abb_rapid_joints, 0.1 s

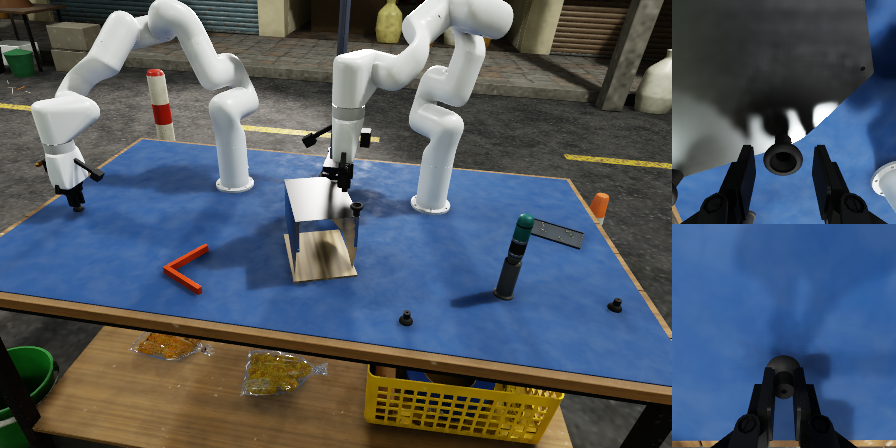R joints 72 -29 -126 126 -35 42 -120, 334 -717 52, 0 0 -100, 100 0 0, 14. L joints 48 -15 -7 133 -3 62 -48, 357 82 224, 0 1 -100, -100 0 0, 46. Camera 1356 196 705, -84 -11 -53, -15 99 4
T_ROB_R: MoveAbsJ [72.3,-28.5,-126.1,125.8,-35.2,42.1,-119.6], vmax, fine, tool0;
T_ROB_R: g_MoveTo 14.2;
T_ROB_L: MoveAbsJ [48.0,-15.4,-7.3,133.5,-2.8,62.0,-47.7], vmax, fine, tool0;
T_ROB_L: g_MoveTo 46.2;

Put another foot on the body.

T_ROB_R: MoveAbsJ [68.1,-24.2,-120.6,126.4,-28.1,45.6,-123.8], vmax, fine, tool0;
T_ROB_R: g_MoveTo 0.0;
T_ROB_L: MoveAbsJ [48.0,-17.5,-8.1,131.6,-0.7,64.5,-49.5], vmax, fine, tool0;
